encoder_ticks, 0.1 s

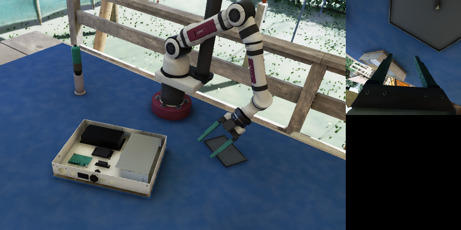R joints -79 45 110 -56 66 102, 177 262 52, 43 -45 -78, 28 89 -36, 62. Camera 969 546 768, -71 -39 -58, -54 84 9
1149,2556,3303,1416,2802,3214,62

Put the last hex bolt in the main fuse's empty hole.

1211,2580,3247,1528,2894,2970,24
